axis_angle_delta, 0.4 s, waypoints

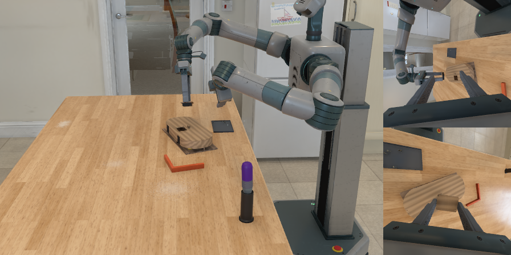R 602 10 940, -3 40 -91, 15 91 40, 66. L 490 267 1046, 2 -85 -52, -19 51 -84, 80. Base. Camera 646 1947 1562, -3 -93 -36, -100 4 -1

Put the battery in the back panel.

right position: 2.6 2.8 -5.8; rotation: -0.62 -0.21 0.76 35.5; gripper: 6.0
left position: -1.9 13.9 -1.7; rotation: 0.95 0.26 0.19 19.5; gripper: 7.6
base: 0.0 0.0 0.0
